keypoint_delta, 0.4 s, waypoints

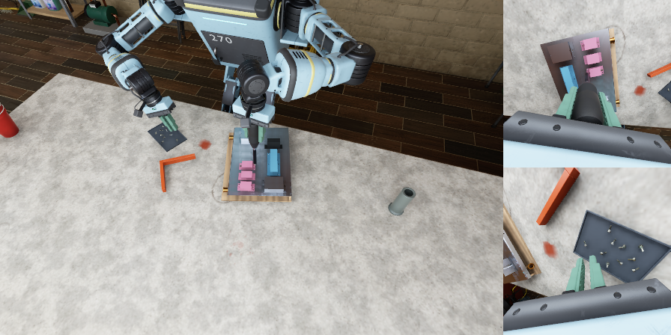R -336 809 797, 35 92 -19, -90 39 20, 11. L -13 656 604, -1 100 -1, -89 0 46, 37. Base. Camera 857, -3 81 59, 100 3 0

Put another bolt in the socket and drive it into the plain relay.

R502498496441528547437509519 L500503500509500495491500505 B500500500
